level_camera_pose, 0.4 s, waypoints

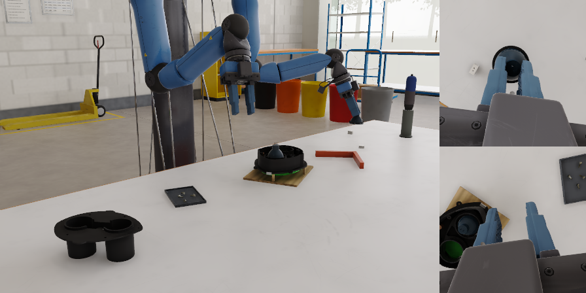R 58 183 1074, 7 92 -39, -94 -6 -33, 32. L 521 287 1598, 39 91 -15, -38 1 -92, 18. Base. Camera 389, 0 25 97, 100 1 0
R515546518507592461406494467032 L630572650539591485462501408018 B500500500

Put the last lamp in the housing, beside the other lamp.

R515546518507592461406493468032 L603569619535591477444501417000
